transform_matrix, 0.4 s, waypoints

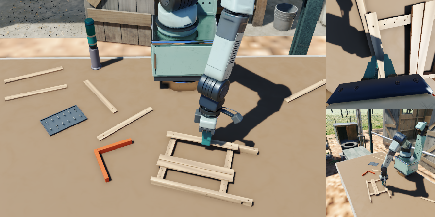R 401 59 46, 0 0 -100, 96 -27 0, 20. Camera 1209 -91 915, -74 0 -67, 1 100 0
matrix: 0.274 0.962 0.001 0.401 0.962 -0.274 -0.003 0.059 -0.003 0.002 -1.000 0.046; gripper: 0.020

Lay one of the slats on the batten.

matrix: 0.274 0.962 0.001 0.402 0.962 -0.274 -0.003 0.059 -0.003 0.002 -1.000 0.039; gripper: 0.011
